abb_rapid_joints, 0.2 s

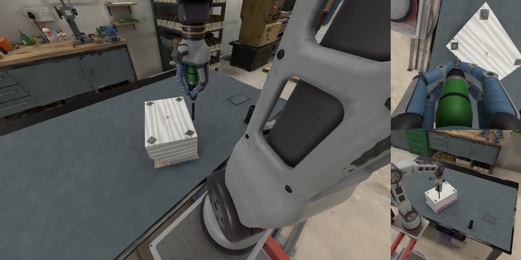R joints 23 -7 121 1 68 -44, 616 -129 336, -1 2 -100, 94 35 0, 7, tips 20 -11 145, 18 12 146, -18 8 145, -18 -10 145. Torso joints 357. Base. Camera 292 138 569, 53 -45 -72, -65 -76 0
MoveAbsJ [23.0,-7.1,120.9,0.9,67.6,-44.0], vmax, fine, tool0;
g_MoveTo 7.1;
Set_thumb [20.2,-10.9,144.8];
Set_index [18.4,12.3,145.5];
Set_middle [-18.4,8.5,145.1];
Set_ring [-18.4,-9.6,145.1];
Set_torso [356.7];
Set_base [0.0,0.0,0.0];

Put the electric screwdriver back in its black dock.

MoveAbsJ [31.1,-5.2,119.1,0.3,67.1,-45.3], vmax, fine, tool0;
g_MoveTo 0.0;
Set_thumb [17.3,15.2,129.7];
Set_index [19.4,-27.8,117.5];
Set_middle [-17.4,-28.5,118.0];
Set_ring [-17.4,28.4,117.1];
